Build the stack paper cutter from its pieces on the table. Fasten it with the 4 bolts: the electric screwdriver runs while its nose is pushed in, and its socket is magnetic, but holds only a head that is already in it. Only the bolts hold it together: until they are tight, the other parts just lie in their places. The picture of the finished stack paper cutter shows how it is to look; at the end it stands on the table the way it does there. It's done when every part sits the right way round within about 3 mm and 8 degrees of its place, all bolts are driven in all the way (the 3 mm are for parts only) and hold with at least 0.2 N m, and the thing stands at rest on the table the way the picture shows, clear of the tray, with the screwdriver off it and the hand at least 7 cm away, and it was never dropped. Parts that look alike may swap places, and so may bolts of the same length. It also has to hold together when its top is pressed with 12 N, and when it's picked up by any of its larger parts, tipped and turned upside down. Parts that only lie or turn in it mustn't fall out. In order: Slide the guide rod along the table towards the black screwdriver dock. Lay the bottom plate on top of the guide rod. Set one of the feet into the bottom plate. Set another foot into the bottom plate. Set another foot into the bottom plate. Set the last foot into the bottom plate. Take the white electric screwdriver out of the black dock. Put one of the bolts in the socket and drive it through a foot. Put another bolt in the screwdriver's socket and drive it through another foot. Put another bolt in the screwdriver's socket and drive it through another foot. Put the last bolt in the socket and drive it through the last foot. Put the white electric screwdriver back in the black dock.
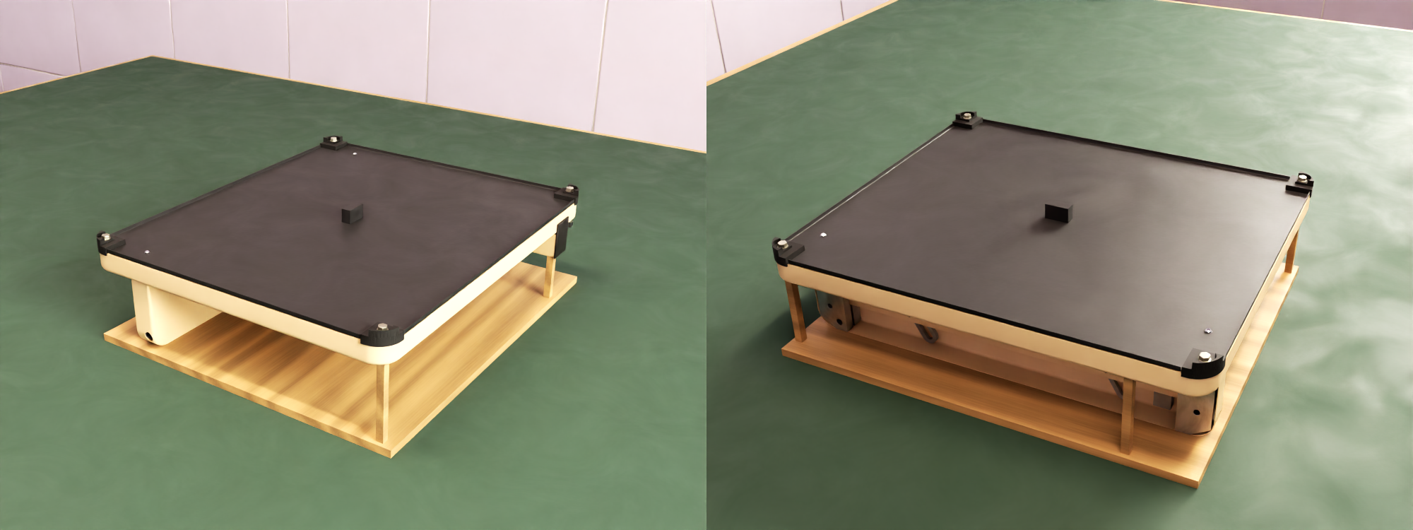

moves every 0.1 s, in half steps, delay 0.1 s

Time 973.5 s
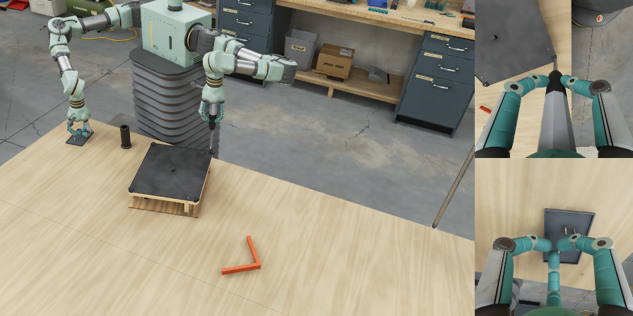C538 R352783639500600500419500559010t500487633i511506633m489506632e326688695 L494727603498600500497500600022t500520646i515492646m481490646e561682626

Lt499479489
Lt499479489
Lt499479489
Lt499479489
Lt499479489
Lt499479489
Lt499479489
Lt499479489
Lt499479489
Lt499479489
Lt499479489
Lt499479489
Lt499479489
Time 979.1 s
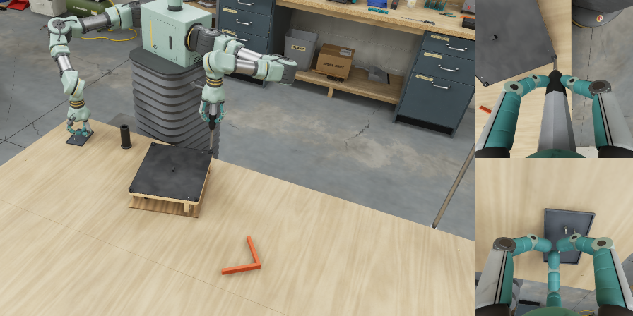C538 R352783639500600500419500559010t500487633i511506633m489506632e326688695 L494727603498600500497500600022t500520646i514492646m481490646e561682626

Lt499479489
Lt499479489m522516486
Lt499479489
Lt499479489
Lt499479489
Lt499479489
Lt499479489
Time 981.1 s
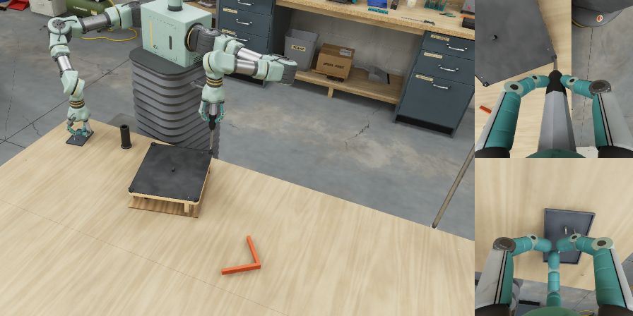C538 R352783639500600500419500559010t500487633i511506633m489506632e326688695 L494727603498600500497500600022t500520646i514492646m481490646e561682626

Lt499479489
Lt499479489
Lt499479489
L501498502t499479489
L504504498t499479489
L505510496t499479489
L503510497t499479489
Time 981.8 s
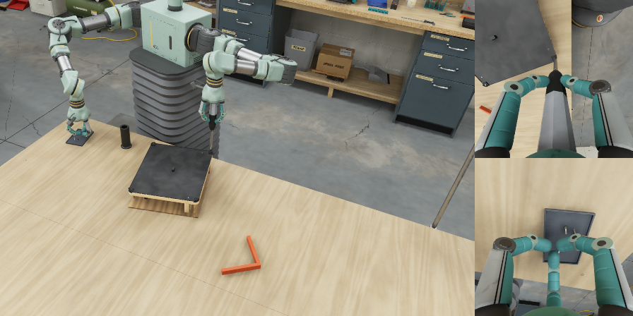C538 R352783639500600500419500559010t500487633i511506633m489506632e326688695 L495728603498600500497500600022t500520646i514492646m481490646e561682626

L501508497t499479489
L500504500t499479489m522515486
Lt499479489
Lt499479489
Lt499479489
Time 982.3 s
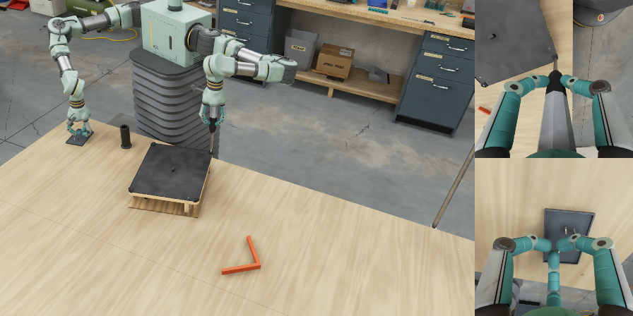C538 R352783639500600500419500559010t500487633i511506633m489506632e326688695 L495730602498600500497500600022t500520646i514492646m481490646e561683626

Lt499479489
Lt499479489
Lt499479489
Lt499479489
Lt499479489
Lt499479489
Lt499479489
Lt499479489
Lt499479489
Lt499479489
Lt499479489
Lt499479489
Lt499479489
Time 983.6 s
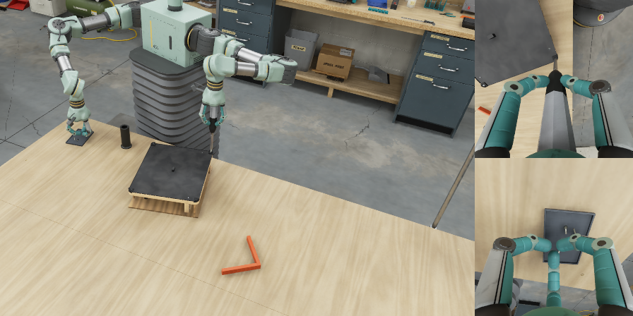C538 R352783639500600500419500559010t500487633i511506633m489506632e326688695 L495730602498600500497500600022t500520646i514492646m481490646e561683626

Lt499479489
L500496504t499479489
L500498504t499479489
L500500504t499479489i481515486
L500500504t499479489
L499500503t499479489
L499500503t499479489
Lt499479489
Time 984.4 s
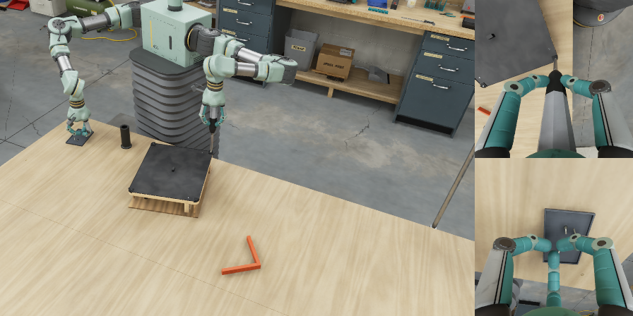C538 R352783639500600500419500559010t500487633i511506633m489506632e326688695 L495731602498600500497500600022t500520646i515492646m481490646e561683626

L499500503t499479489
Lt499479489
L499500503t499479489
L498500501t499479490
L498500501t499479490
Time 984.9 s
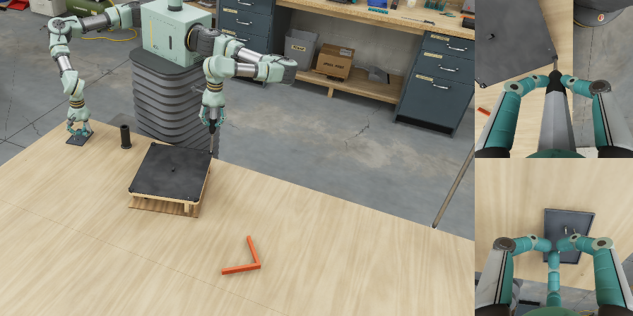C538 R352783639500600500419500559010t500487633i511506633m489506632e326688695 L495732602498600500497500600022t500520646i515492646m481490646e561683626

L498500501t499479489i481514486
L499500503t499479489
L499502503t499479489
L502502504498500501500t499479489
Lt499479489
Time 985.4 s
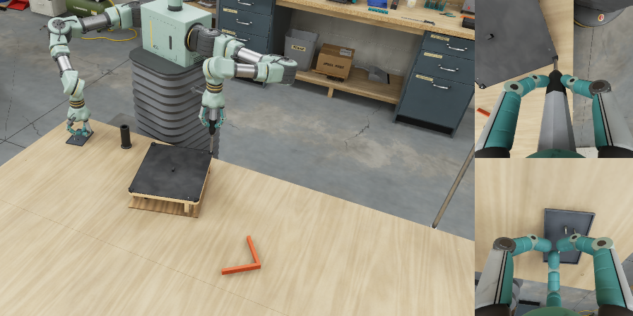C538 R352783639500600500419500559010t500487633i511506633m489506632e326688695 L495733602498600500497499600022t500520646i514493646m481490646e561683626

L502502504t499479489i481514487
L499496503t499479489
Lt499479489
Lt499479489
Lt499479489
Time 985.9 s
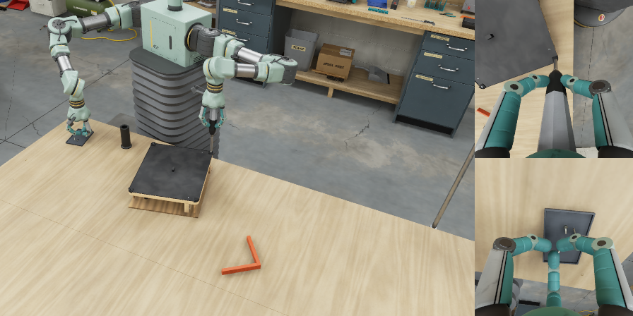C538 R352783639500600500419500559010t500487633i511506633m489506632e326688694 L495733602498600500497500600022t500520646i514493646m481490646e561683627

Lt499479489
Lt499479489
Lt499479489
Lt499479489
Lt499479489
Lt499479489
L502500504t499479489
L502506504t499479489i481513487
L502512504t499479489
L501518502t499479489
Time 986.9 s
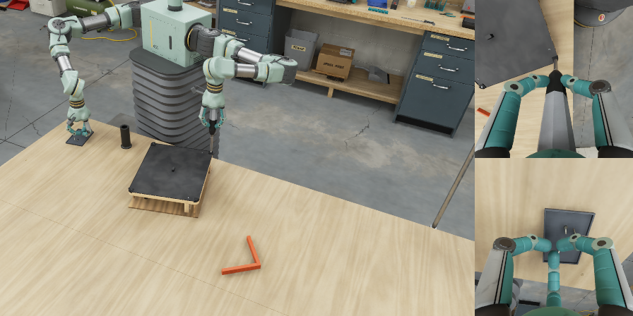C538 R352783639500600500419500559010t500487633i511506633m489506632e326688694 L495733602498600500497500600022t500520646i514492646m481490646e561683627

L501520502t499479489
L501520502t499479489
L501522502t499479489
L501524502t500480490i477513485m524513486
hold
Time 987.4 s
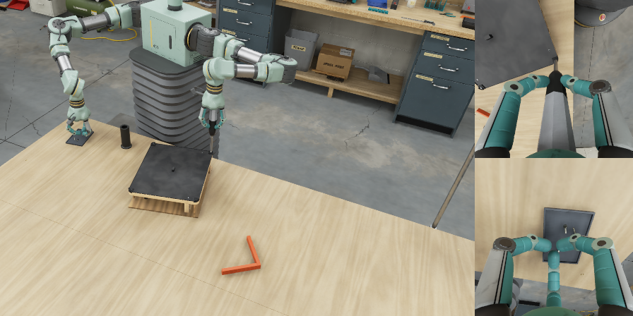C538 R352783640500600500419500559010t500487633i511506633m489506632e326688694 L494734602498600500497500600022t500520646i514492645m481490645e561683627

L503526501
hold
hold
L504526500
hold
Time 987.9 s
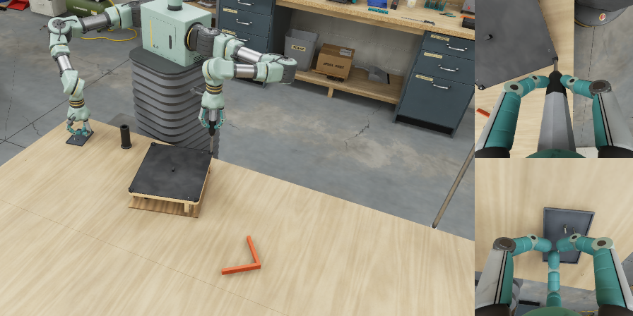C538 R351783640500600500419500559010t500487633i511506633m489506632e326688694 L494734602498600500497500600022t500520646i514492645m481490645e561683626

L504528500
hold
hold
hold
hold
